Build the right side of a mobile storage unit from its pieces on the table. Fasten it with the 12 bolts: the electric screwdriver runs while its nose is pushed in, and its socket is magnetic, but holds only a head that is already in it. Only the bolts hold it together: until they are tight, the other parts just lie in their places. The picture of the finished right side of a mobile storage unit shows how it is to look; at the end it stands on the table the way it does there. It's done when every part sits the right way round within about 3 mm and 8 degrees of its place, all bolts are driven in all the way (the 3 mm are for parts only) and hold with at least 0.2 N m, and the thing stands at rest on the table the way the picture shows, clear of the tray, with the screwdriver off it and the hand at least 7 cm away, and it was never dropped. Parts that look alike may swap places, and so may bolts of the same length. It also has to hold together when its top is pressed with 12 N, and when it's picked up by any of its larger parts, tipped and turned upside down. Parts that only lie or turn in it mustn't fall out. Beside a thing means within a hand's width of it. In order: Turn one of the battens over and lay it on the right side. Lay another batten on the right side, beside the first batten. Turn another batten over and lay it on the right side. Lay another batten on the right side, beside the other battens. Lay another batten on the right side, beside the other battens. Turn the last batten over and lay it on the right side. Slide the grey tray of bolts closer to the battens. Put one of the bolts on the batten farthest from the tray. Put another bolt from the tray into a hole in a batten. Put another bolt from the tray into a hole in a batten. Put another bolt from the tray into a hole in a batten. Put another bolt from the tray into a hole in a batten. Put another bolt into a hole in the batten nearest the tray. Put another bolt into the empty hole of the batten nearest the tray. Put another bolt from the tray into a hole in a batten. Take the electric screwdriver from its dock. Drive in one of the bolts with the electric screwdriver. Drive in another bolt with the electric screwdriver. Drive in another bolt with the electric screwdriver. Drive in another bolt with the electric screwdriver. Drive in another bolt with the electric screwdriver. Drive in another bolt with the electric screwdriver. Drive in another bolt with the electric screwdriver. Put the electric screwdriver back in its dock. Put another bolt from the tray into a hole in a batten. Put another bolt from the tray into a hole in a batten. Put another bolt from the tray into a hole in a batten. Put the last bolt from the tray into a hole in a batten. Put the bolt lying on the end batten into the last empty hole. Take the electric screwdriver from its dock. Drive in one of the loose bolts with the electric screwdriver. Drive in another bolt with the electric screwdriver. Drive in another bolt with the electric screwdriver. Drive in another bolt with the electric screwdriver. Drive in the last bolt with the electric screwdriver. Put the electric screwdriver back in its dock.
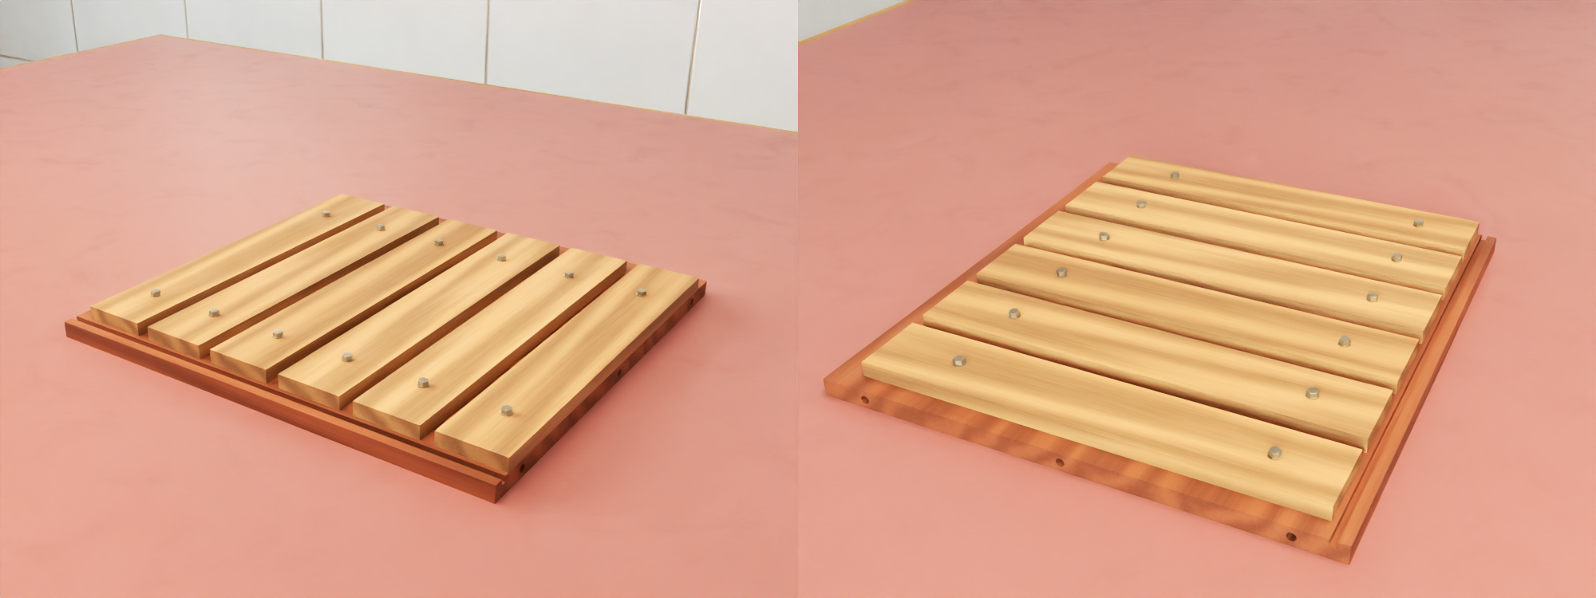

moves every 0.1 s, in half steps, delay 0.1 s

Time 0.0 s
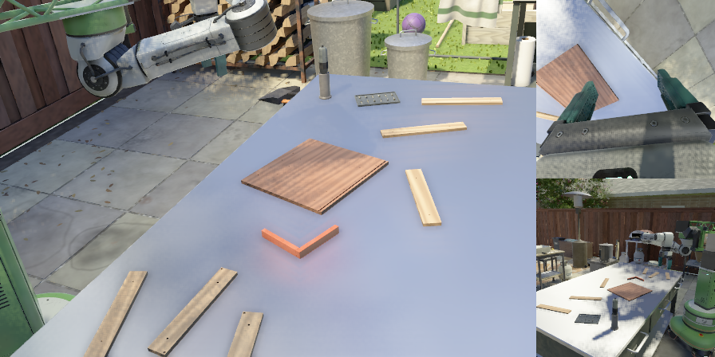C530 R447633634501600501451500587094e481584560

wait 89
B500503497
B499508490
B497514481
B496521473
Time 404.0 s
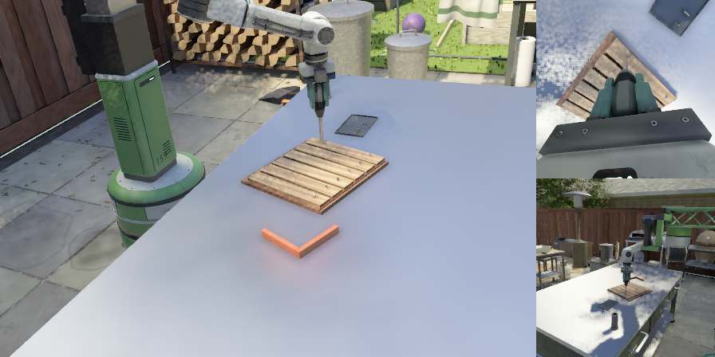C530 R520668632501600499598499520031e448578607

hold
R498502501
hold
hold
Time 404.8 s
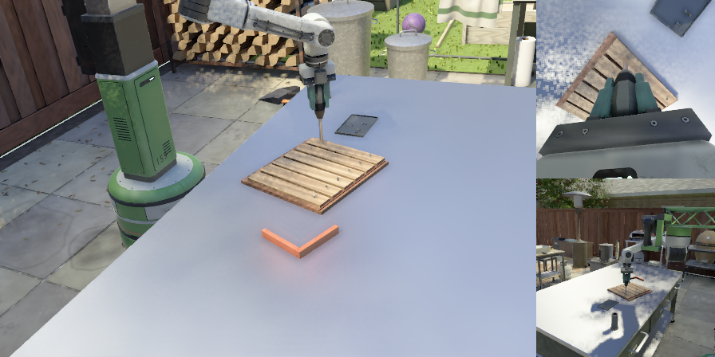C530 R520669632500600500598500520031e448579606

R500510500
R500510500
R500510500
hold
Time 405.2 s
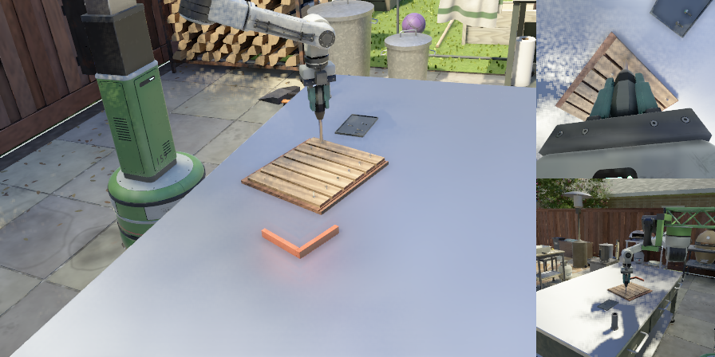C530 R521670632500600500598500520031e449580606

hold
hold
R498508501
hold
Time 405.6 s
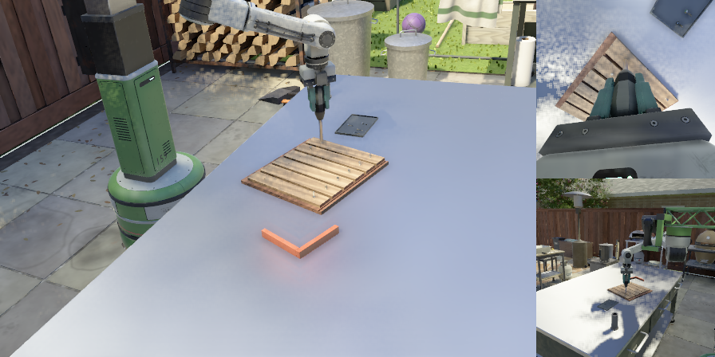C530 R521670632500600500598500520031e449580606

hold
hold
hold
R500508500
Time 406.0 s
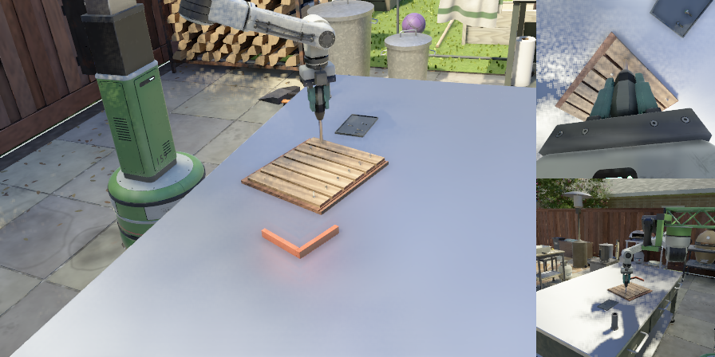C530 R520670632500600500598500520031e449580606

hold
hold
hold
hold
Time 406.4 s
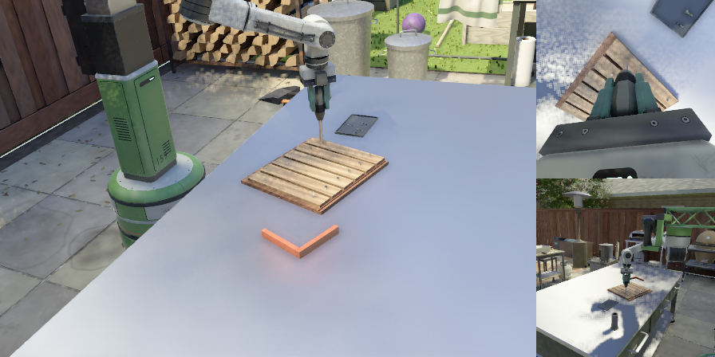C530 R521670632500600500598500520031e449580606

R498508501
hold
R499508498
R499508498
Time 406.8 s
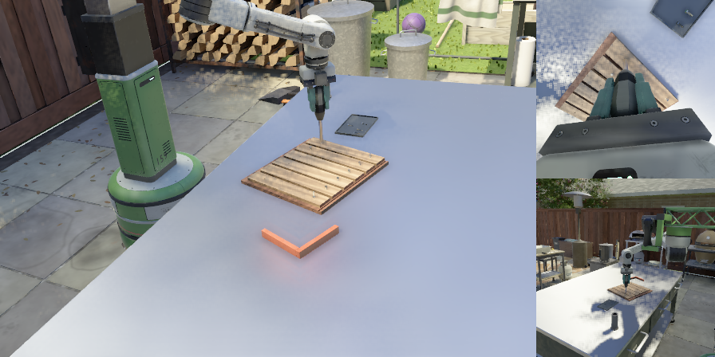C530 R520670632500600500598500520031e449580606

hold
R498508501
hold
hold
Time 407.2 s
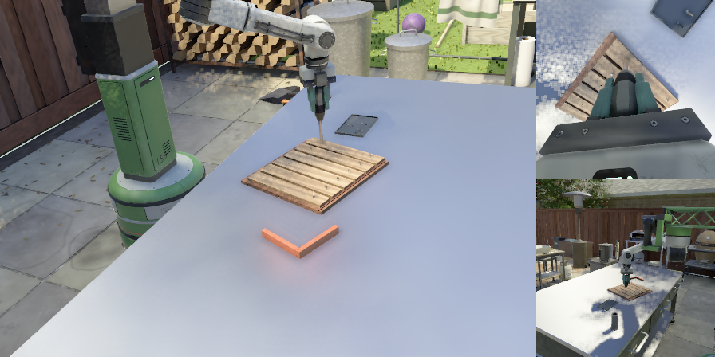C530 R520670632500600500598500520031e449580606

R500508500
hold
hold
R498508501
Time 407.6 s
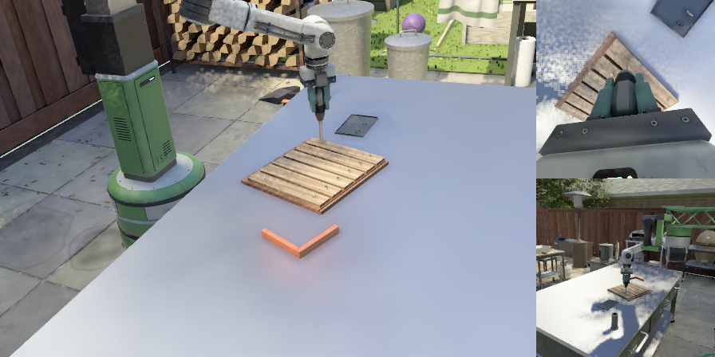C530 R521671632500600500598500520031e449580606

hold
hold
hold
R500508500
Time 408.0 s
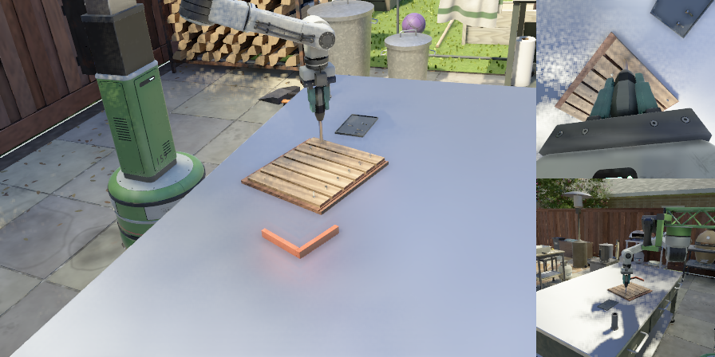C530 R520671632500600500598500520031e449580606

hold
hold
hold
R498508501
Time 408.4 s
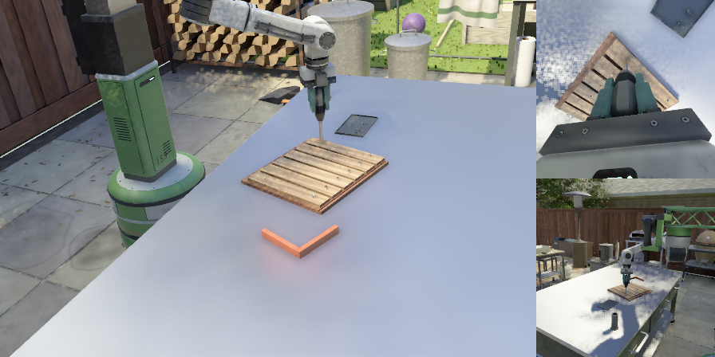C530 R521671632500600500598500520031e449580606

hold
R499508498
hold
R500508500
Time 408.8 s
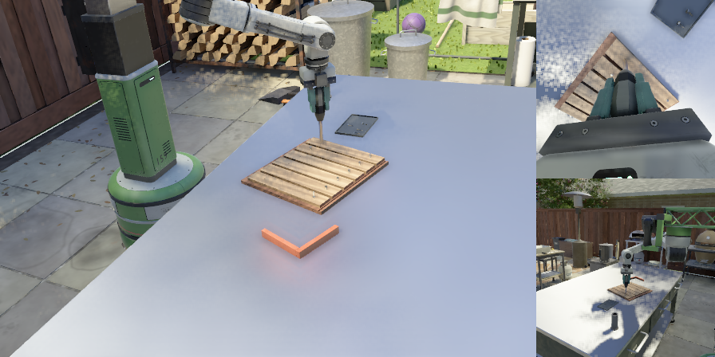C530 R521671632500600500598500520031e449580606

hold
hold
hold
R497508499
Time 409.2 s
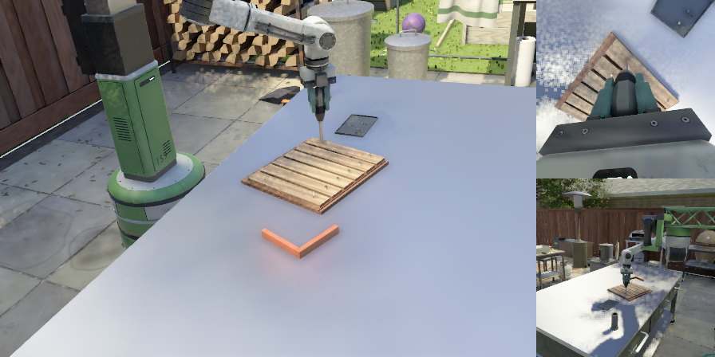C530 R521671632500600500598500520031e449580606

hold
hold
R500508500
hold
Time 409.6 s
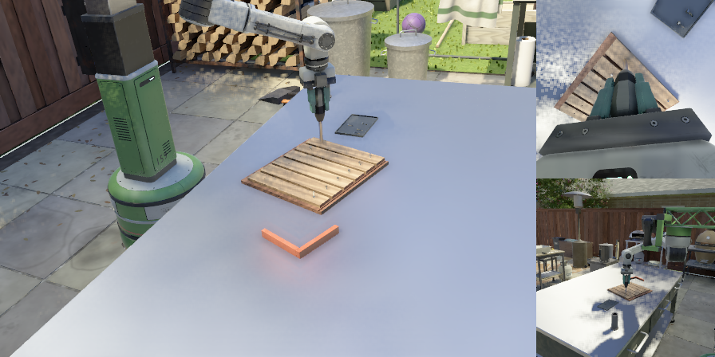C530 R520671632500600500598500520031e449581606

hold
R498508501
hold
hold
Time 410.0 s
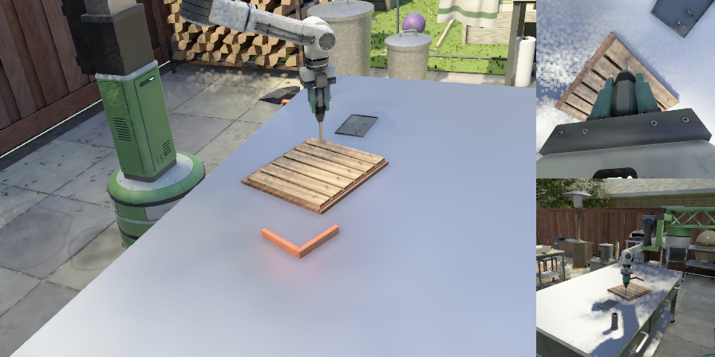C530 R521671632500600500598500520031e449581606

hold
hold
hold
R500508500
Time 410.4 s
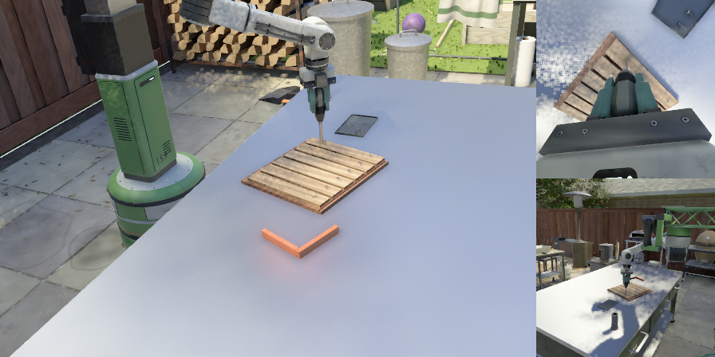C530 R520671632500600500598500520031e449581606

hold
hold
R497494499
R497476499
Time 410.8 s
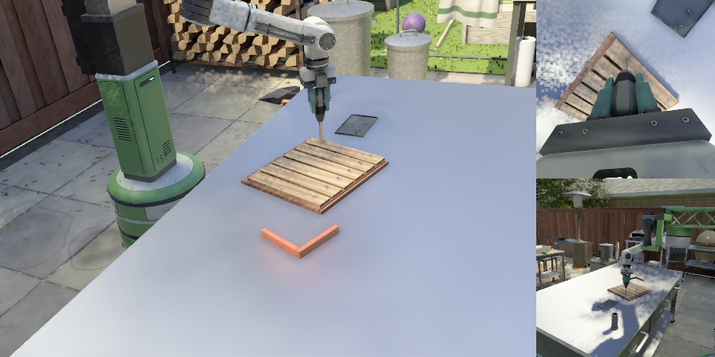C530 R521671632500600500598500520031e449580606

R498468501
R500468500
R489480488
R472492472
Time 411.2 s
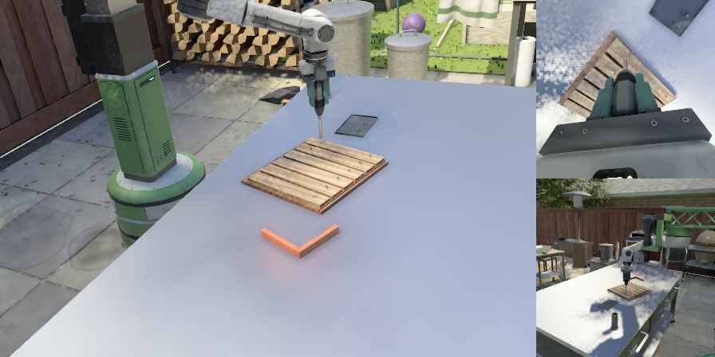C530 R520666632500600500598500520031e448577607

R462498461
R462502461
R472506472
R483512484
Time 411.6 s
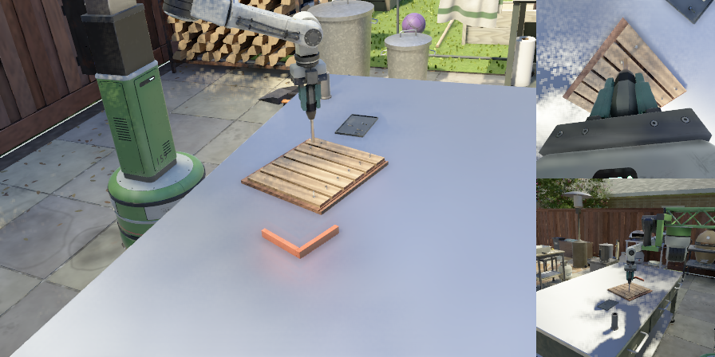C530 R513666625500600500598500520031e439577607

R494510492
hold
hold
hold
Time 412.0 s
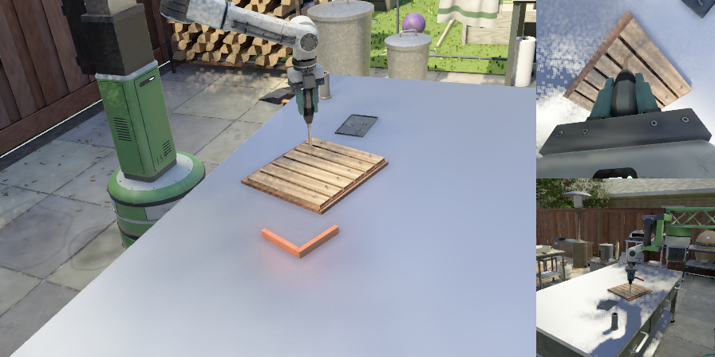C530 R512668623500600500598500520031e437578607

hold
hold
hold
hold
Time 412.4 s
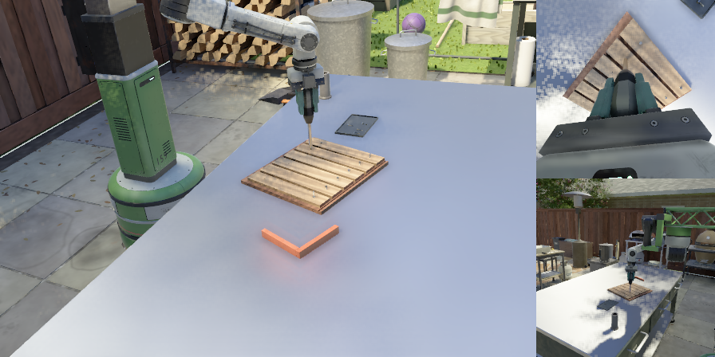C530 R512668623500600500598500520031e437578607

hold
hold
hold
hold
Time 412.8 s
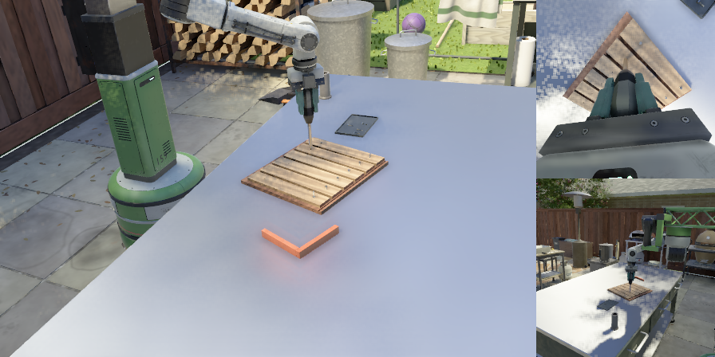C530 R512668623500600500598500520031e437578607

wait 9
R498500501
R498502501
R500502500
R500502500
